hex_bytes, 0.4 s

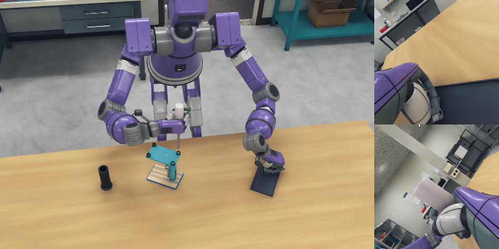R 29 1025 1066, 53 -4 85, 85 -2 -53, 0, tips 35 63 103, 20 37 69, 6 36 69, -9 32 63. L 401 1364 1032, 1 100 -1, -99 1 -12, 0, tips 18 -41 104, 19 -54 107, 7 -44 66, -10 -41 59. Base. Camera 1362, 2 72 69, 100 -3 0

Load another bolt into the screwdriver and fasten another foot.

87793194883983C7FAFFF8008008008008008007EE7F38008008008007F78066F86E27948F4FFF80680080980C805800800800800800800800800800800
